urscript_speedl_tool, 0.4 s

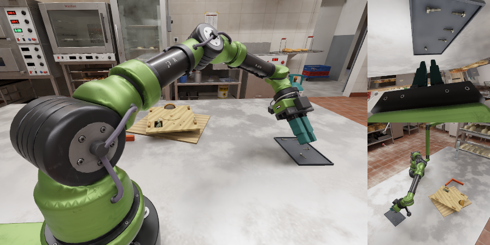R 348 254 420, 22 71 -67, 95 0 32, 13. Camera 314, -1 43 90, 100 1 0

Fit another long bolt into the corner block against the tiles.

speedl(in_tool([0.008, -0.001, 0.013, 0.00, 0.00, 0.00]), a=5)
rq_move(220)
